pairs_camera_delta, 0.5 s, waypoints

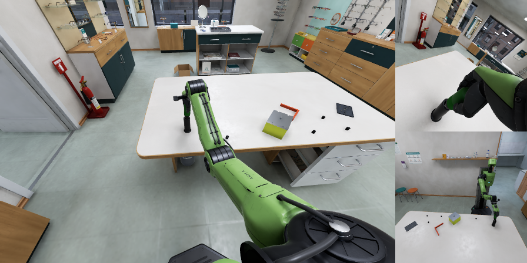R -56 -127 766, -5 60 80, -25 -78 57, 29, tips 16 25 124, 23 68 125, 6 69 125, -10 43 56. Base. Head -20 45. Camera 1405, 0 -71 -71

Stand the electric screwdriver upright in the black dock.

position x=-7 y=-15 z=+16 rotation rx=-6.3 ry=+1.3 rz=-2.3 grip=-15 thumb thumb_x=+2 thumb_y=+30 thumb_z=-11 index index_x=-2 index_y=-16 index_z=-5 middle middle_x=+0 middle_y=-14 middle_z=-5 ring ring_x=+0 ring_y=+0 ring_z=+0 | base forward=+0 left=+0 turn_left=-0.1 | head pan=-0.1 tilt=+0.0
